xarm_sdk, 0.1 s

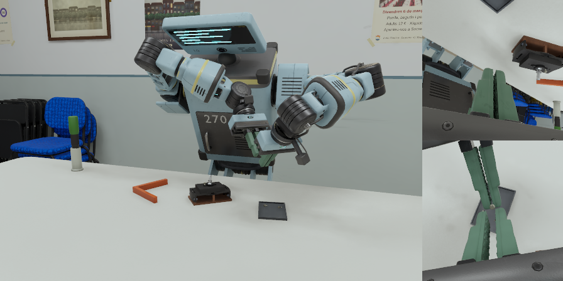R 439 185 163, 52 44 -74, 65 -76 0, 9. L 469 209 142, -52 -43 -74, 64 -77 0, 2. Base. Camera 1408 363 397, -93 -31 -20, -32 95 0
right.set_servo_cartesian([439.1, 185.0, 162.6, 179.9, -42.6, 40.3])
right.set_gripper_position(72)
left.set_servo_cartesian([468.7, 209.1, 141.6, -179.9, 42.6, 40.1])
left.set_gripper_position(15)
base.move(0.0, 0.0, 0.0)

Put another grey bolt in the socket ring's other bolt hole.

right.set_servo_cartesian([440.8, 186.1, 159.6, 179.9, -42.6, 40.3])
right.set_gripper_position(75)
left.set_gripper_position(26)
base.move(0.0, -0.1, 0.0)
